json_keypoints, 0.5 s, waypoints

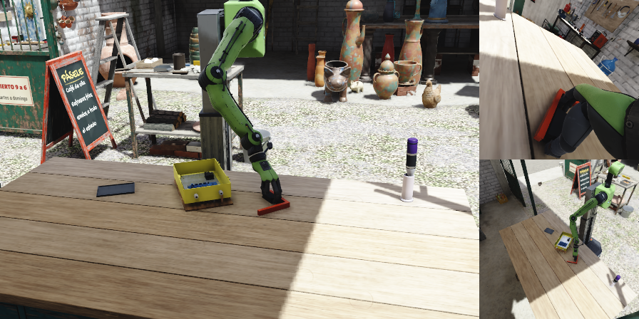R 185 -605 777, -1 -1 -100, 59 -80 0, 69, tips 15 5 124, 24 89 126, 6 89 125, -10 40 66. Base. Camera 281 -2292 1590, -11 92 -37, 99 11 -3
{"arm": {"points": [186.0, -604.0, 897.1, 158.5, -568.8, 777.1, 211.6, -640.7, 777.1], "thumb": [15.0, 4.6, 124.4], "index": [23.6, 88.7, 125.6], "middle": [6.0, 89.1, 125.2], "ring": [-10.2, 40.3, 66.3]}, "base": [0.0, 0.0, 0.000]}

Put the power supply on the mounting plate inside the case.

{"arm": {"points": [186.1, -604.3, 897.1, 163.1, -575.1, 777.2, 207.1, -634.8, 777.1], "thumb": [15.1, 12.5, 124.4], "index": [23.5, 81.4, 125.6], "middle": [5.9, 79.9, 125.2], "ring": [-10.2, 40.3, 66.6]}, "base": [0.1, 0.0, -0.001]}
